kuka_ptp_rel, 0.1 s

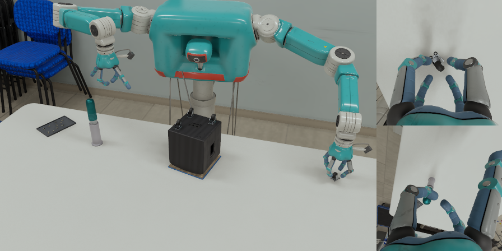R joints 83 77 -66 116 -77 92 -97, 403 -294 1060, 1 0 -100, 91 -42 1, 11, tips 0 -12 111, 97 0 108, 0 13 111, -96 0 108. L joints 42 71 -56 68 -94 71 51, 455 564 801, -1 0 -100, 68 74 0, 44, tips 0 29 123, 28 0 123, 0 -28 123, -29 0 123. Torso joints 457. Base. Camera 1586 237 1693, -82 -16 -55, -19 98 -1

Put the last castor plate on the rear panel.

R: GRIP(11.2)
L: PTP_REL {A1 -0.11, A2 -0.62, A3 -0.15, A4 -0.84, A5 -0.14, A6 -0.36, A7 -0.67}
L: GRIP(43.9)
